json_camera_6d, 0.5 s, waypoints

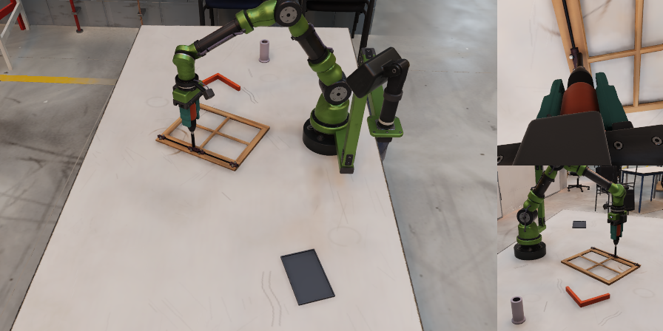R -182 -148 1472, -1 73 68, 48 -60 64, 37. Camera 1043, -1 -72 -69
{"arm": {"position": [-0.182, -0.148, 1.472], "rotation": [-0.875, -0.335, 0.349, 0.484, -0.596, 0.641], "gripper": 0.037}}

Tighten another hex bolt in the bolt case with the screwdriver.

{"arm": {"position": [-0.182, -0.144, 1.476], "rotation": [-0.875, -0.332, 0.352, 0.484, -0.604, 0.634], "gripper": 0.000}}
